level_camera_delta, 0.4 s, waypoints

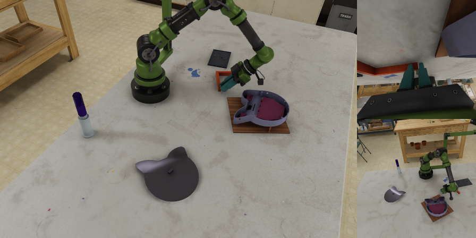R 211 784 1000, -66 75 2, 0 3 -100, 15. Camera 811, 1 70 71, 100 -1 0

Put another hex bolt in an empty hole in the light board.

R498500500500500495500
